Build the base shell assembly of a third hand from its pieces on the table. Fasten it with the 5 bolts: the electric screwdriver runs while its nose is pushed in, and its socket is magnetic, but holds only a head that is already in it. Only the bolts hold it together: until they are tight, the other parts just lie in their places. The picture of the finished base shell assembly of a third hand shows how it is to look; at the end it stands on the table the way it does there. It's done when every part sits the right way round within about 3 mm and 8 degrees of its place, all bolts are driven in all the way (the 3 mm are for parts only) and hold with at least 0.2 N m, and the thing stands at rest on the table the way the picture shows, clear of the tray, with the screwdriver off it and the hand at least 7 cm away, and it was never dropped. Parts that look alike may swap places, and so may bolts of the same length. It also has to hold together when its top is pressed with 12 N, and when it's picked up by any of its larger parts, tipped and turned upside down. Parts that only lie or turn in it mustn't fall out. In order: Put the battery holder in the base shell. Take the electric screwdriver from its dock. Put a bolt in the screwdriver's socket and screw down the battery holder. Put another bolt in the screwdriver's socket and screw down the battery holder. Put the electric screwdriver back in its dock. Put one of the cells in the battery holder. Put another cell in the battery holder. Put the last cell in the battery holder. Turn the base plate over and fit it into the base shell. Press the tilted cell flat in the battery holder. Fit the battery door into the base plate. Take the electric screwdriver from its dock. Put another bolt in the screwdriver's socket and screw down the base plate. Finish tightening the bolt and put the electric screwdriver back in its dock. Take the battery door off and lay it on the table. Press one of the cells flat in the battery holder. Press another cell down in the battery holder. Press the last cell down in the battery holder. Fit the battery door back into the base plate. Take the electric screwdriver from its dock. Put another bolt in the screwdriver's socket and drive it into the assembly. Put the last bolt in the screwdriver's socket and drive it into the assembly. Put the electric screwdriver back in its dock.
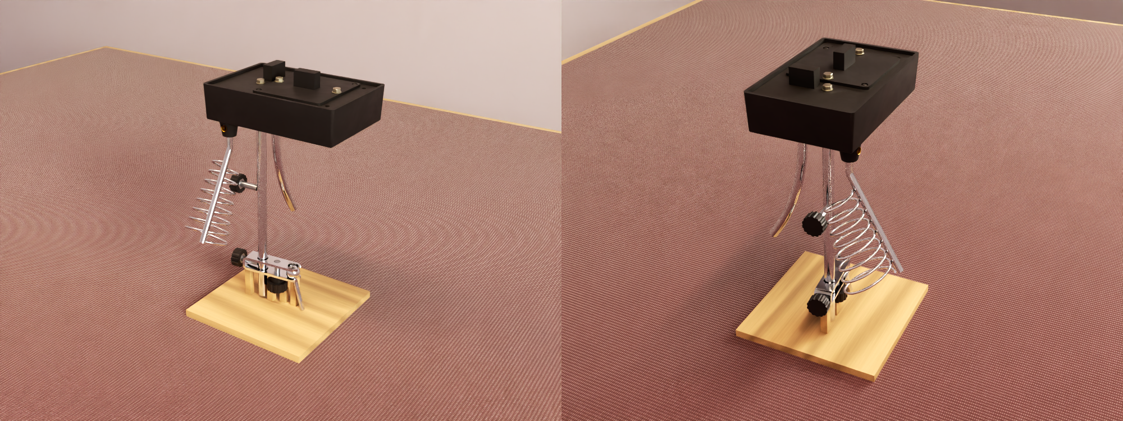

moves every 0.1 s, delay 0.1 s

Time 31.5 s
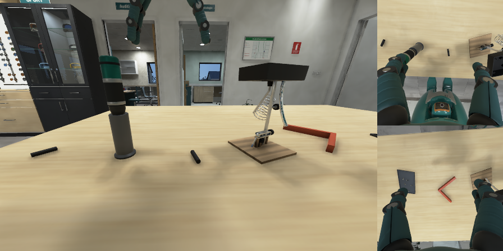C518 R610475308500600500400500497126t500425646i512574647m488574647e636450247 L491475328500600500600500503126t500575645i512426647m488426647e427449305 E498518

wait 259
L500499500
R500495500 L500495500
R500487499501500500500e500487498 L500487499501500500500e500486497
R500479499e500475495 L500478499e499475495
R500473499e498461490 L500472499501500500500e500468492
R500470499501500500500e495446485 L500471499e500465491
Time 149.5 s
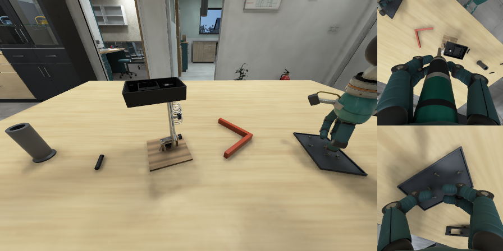C535 R598560317512599503561490579015t500480630i512512631m488512631e627471257 L508463319499600499414499450023t500520644i512479646m488480646e445422284 E500535

Rt500512491i500488493m500487493 L510496499
Rt500510494i500492495m500491495 L502498499
Rt500505499i500498499m500497499
Rt500496507i500509506m500509506
Rt500496506
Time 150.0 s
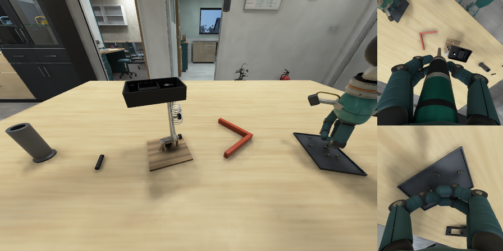C535 R598561317512599503561490579000t500492623i512502625m488502625e627471258 L515462318500600500414499450023t500520644i512479646m488480646e451422284 E500535

Rt500496505i500508504
hold
hold
Rm500501500
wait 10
R498501501
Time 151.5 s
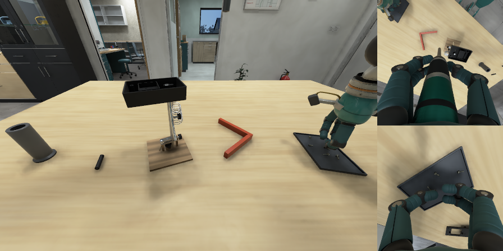C535 R598561317512599503561490579006t500488630i512511631m488511631e627471258 L515462318500600500414500450023t500520644i512479646m488480646e451422284 E500535

R493509505500502500500
R489516509500503500500
R492514506
R497508502
R500504500
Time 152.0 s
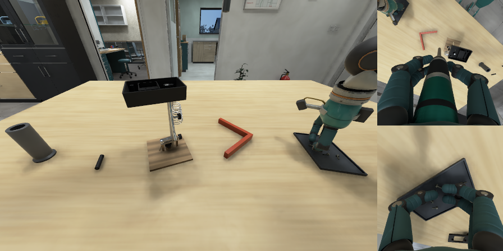C535 R595566320512599502563491577006t500488630i512511631m488511631e624475261 L515462318500600500414499450023t500520644i512479646m488480646e451422284 E500535

R500503500
R500503500
hold
R500501500
hold
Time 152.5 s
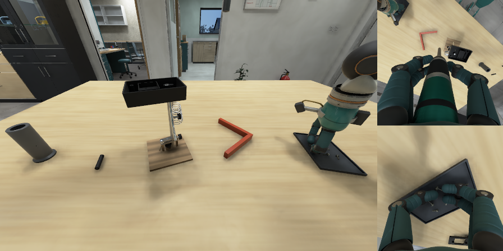C535 R595568320512599502563490577006t500488630i512511631m488511631e623477261 L515462318500600500414500450023t500520644i512479646m488480646e451422284 E500535

R500500500
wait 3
R500500500
R500501500
R500502500
Rt500502500i500498500m500498500
R500502500t500505500i500495500m500495500
hold
Rt500504501i500495500m500495500
Rt500499500i500499500m500499499
Rt500502499i500498499m500497498
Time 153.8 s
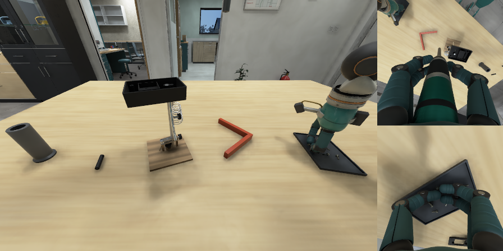C535 R595568320512599503563490577000t500493629i512506630m488506631e623477261 L515462318500600500414500450023t500520644i512479646m488480646e451422284 E500535

Rt500505497i500496498m500495497
Rt500506496i500495497m500494497
R500501500t500504498i500496499m500496499
Rt500501499i500498500m500499500
R500502500t500501500i500499501
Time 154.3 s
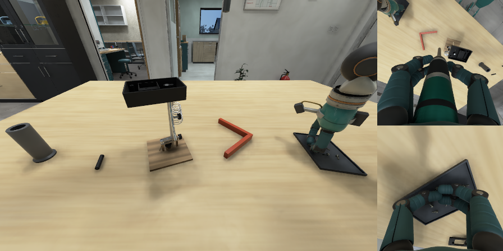C535 R595568320512599503563490577000t500495628i512504629m488503629e623477262 L515462318500600500414500450023t500520644i512479646m488480646e451422284 E500535

hold
R500501499
Ri500499500
hold
hold
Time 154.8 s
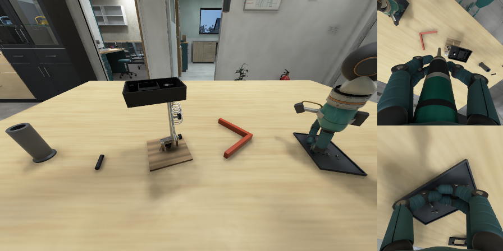C535 R595568320512599503563490577000t500494628i512504629m488503630e623477261 L515462318500600500414499450023t500520644i512479646m488480646e451422284 E500535

hold
hold
R500502500 Lm500518493
hold
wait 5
Re503544482
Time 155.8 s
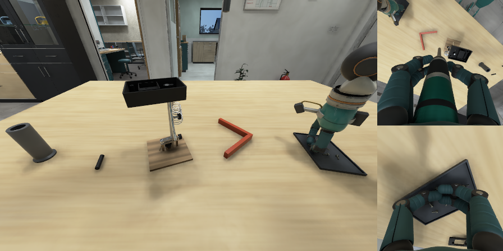C535 R595568320512599503563490577000t500494628i512504629m488503630e623477262 L515462318500600500414500450023t500520644i512479646m488480646e451422284 E500535

hold
R504499498
R503495499
R501491500
R500489500
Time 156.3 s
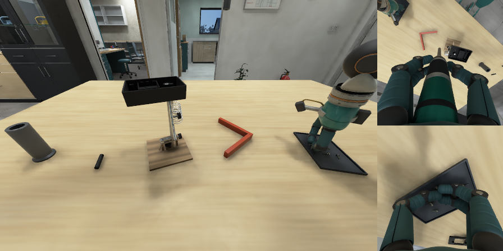C535 R595566320512599502563490577000t500494628i512504630m488503630e624487257 L515462318500600500414500450023t500520644i512479646m488480646e451422284 E500535

R500491500
hold
hold
hold
hold
hold
L500499500
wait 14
R499499500
R493494500499500505500
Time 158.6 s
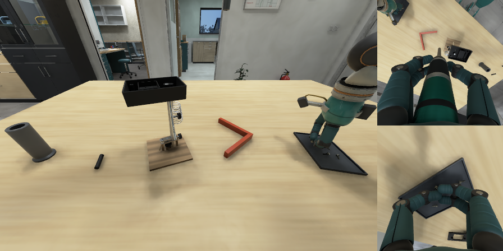C535 R595564320512599502563490577000t500494628i512504630m488503630e625485257 L515462318500600500414500450023t500520644i512479646m488480646e451422284 E500535

R484488500499501511500
R475482500498501517500
R466476500497501523500
R463473500497501526500
R463473499497501526500
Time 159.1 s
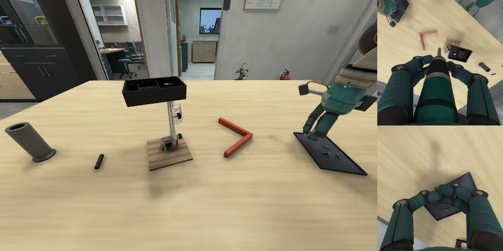C535 R584556320488599500564508576000t500494628i512504630m488503630e626484255 L515462318500600500414500450023t500520644i512479646m488480646e451422284 E500535

R462473499497501526500
R462473499497501527500
R462473499496501527500
R462474500496501526500
R463475499496501526500i500499500m500499500
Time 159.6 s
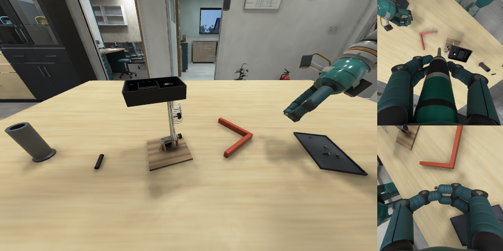C535 R561540319442581495553543574000t500495628i512504630m488503630e626488254 L515462318500600500414500450023t500520644i512479646m488480646e451422284 E500535

R463474497496501527500
R463474497496500527500e490521499
R462474499496500526500
R461475500496501526500
R460477498496501526500
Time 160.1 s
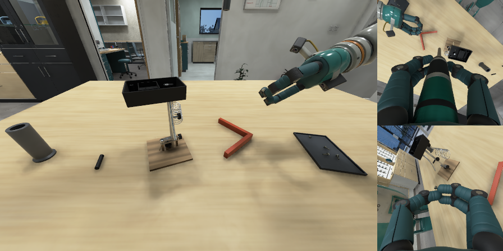C535 R540525318410543491525568569000t500495629i512504630m488504630e620500254 L515462318500600500414500450023t500520644i512479646m488480646e451422284 E500535

R460478498497500524500
R461480498497500520500
R467486498498500512500
R474491498499500505500
R485495499
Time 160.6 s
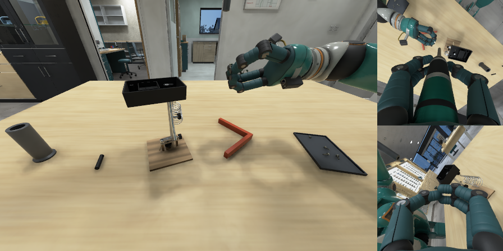C535 R519514318401506490498576564000t500495629i512504630m488504630e609514256 L515462318500600500414499450023t500520644i512479646m488480646e451422284 E500535

R494499499
hold
hold
hold
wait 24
L500503501500503500500
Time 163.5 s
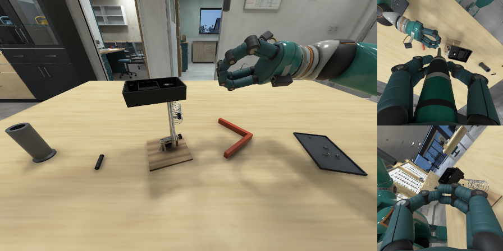C535 R515512317401504490497576564000t500495629i512504630m488504630e607515257 L515462318500600500414500450023t500520644i512479646m488480646e451422284 E500535

L500510502500509500500
L500518503500515500500
L499524503500520500500e494511506
L499525503499521499500
L500520502500518499500
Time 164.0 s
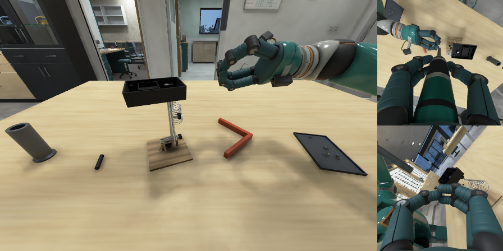C535 R515512317401504490497577564000t500495629i512504630m488504630e607515257 L514470319499600500405499469023t500520644i512479646m488480646e450426286 E500535

L500513501500512500500i500523490
L500505500
L500501500500501500500
hold
hold
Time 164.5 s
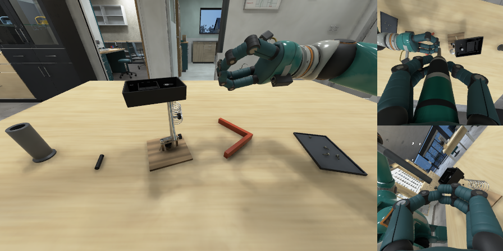C535 R515512317401504490497576564000t500495629i512504630m488504630e607515257 L514476320500600499401500487023t500520644i512479646m488480646e448430288 E500535

hold
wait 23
L501500499500502500500
L502503498500503500500
L502504498
L501503498500501500500
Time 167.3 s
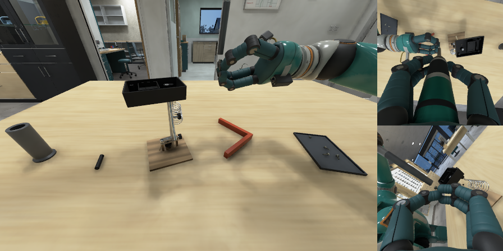C535 R515512317401504490497576564000t500495629i512504630m488504630e607515257 L515478320500600499401500490023t500520644i512479646m488480646e448430288 E500535

L500502499
L500502500
hold
L501501500
hold
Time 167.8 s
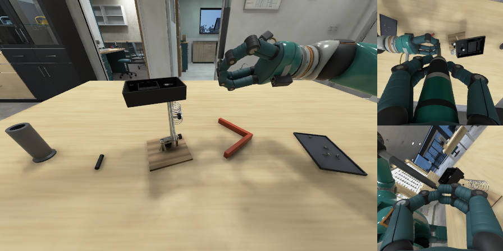C535 R515512317401504490497576564000t500495629i512504630m488504630e607515257 L515479319500600499400500490023t500520644i512479646m488480646e448431288 E500535

L500500500
hold
L499499499
L500499499
L501499499
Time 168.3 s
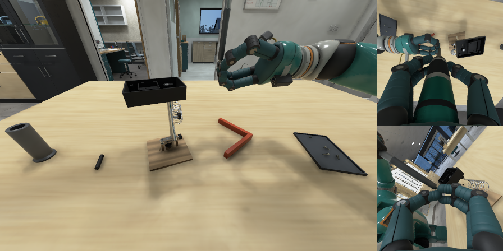C535 R515512317401504490497576564000t500495628i512504630m488504630e607515257 L515479319500600499400500490023t500520644i512479646m488480646e448431288 E500535

L501500499
L500500500
hold
L499500500
L500500500
